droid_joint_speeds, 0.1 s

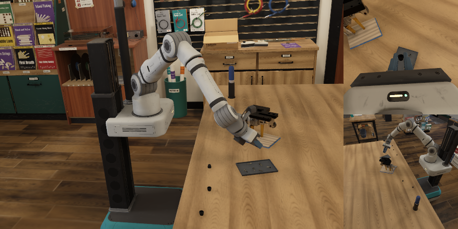R joints 47 49 85 55 57 59, 606 -355 107, 54 43 -72, 63 -78 0, 15. Torso joints 455. Base. Camera 529 -1617 758, -19 91 -38, 98 18 -7

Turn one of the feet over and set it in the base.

[-0.14, -0.10, 0.41, 0.87, 0.37, -0.66, 1.00, 0.000, 0.000, 0.000, 0.00]
